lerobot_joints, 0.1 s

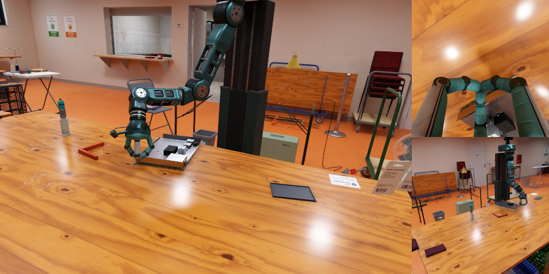R joints 19 19 75 37 -77 112, 513 -84 65, 0 0 -100, -70 -72 0, 0, tips 0 -8 136, 7 4 136, -7 4 136. Torso joints 750. Base. Camera 1091 663 494, -76 -56 -34, -61 79 5
{"j1.pos": 19.3, "j2.pos": 18.7, "j3.pos": 75.3, "j4.pos": 36.7, "j5.pos": -77.4, "j6.pos": 112.2, "grip.pos": 0, "thumb_x.pos": 0.0, "thumb_y.pos": -7.6, "thumb_z.pos": 135.9, "index_x.pos": 6.9, "index_y.pos": 4.0, "index_z.pos": 135.9, "middle_x.pos": -7.5, "middle_y.pos": 4.3, "middle_z.pos": 135.8, "t1.pos": 750.3, "forward.pos": 0.0, "left.pos": 0.0, "turn_left.pos": 0.0}

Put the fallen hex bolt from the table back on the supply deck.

{"j1.pos": 22.0, "j2.pos": 15.0, "j3.pos": 81.1, "j4.pos": 36.6, "j5.pos": -79.4, "j6.pos": 112.9, "grip.pos": 0, "thumb_x.pos": 0.0, "thumb_y.pos": -5.8, "thumb_z.pos": 134.8, "index_x.pos": 2.6, "index_y.pos": 1.4, "index_z.pos": 133.4, "middle_x.pos": -3.6, "middle_y.pos": 2.4, "middle_z.pos": 133.1, "t1.pos": 750.3, "forward.pos": 0.0, "left.pos": 0.0, "turn_left.pos": 0.0}
